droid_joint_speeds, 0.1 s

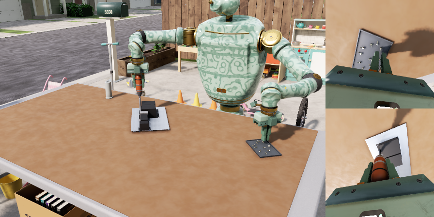R joints 101 66 -92 106 123 -106 43, 480 -352 169, 1 1 -100, -51 86 0, 35. L joints 49 51 -42 95 100 -117 118, 497 353 34, 0 -1 -100, -77 64 0, 7. Torso joints 267. Base. Camera 1736 634 662, -77 -51 -37, -54 84 -3

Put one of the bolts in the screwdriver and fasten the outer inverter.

[0.00, 0.00, 0.00, 0.00, 0.00, 0.00, 0.00, 1.00, 0.00, 0.00, 0.00, 0.00, 0.00, 0.00, 0.00, 0.92, 0.000, 0.000, 0.000, 0.00]
